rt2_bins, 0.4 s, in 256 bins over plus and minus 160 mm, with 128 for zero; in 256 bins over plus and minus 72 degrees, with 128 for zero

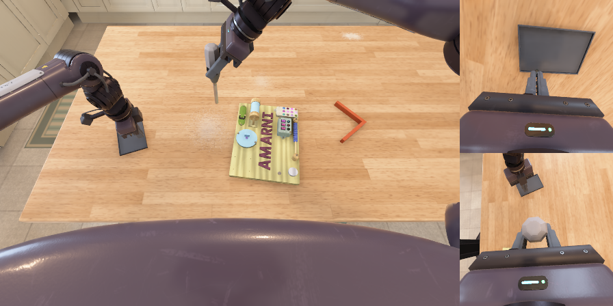R 567 48 270, 0 60 -80, 100 0 0, 34. L 512 313 43, 6 -3 -100, 94 33 5, 2. Base. Head 0 62. Camera 122 1 642, 46 0 -89, 0 -100 0

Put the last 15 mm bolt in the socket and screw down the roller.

0 128 128 128 128 128 128 255 134 91 134 130 100 85 255 128 128 128 128 128
